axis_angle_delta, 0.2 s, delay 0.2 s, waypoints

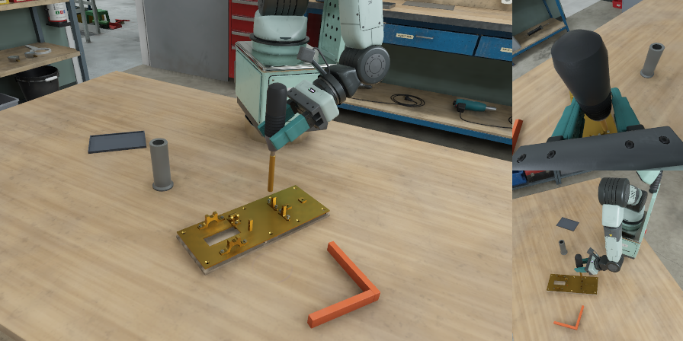R 161 364 185, 84 10 -53, 13 -99 2, 41. Camera 400 960 506, -28 -80 -53, -95 31 4

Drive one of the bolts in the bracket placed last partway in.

position: 0.0 0.0 -0.6; rotation: -0.02 -0.71 -0.70 0.2; gripper: 0.1
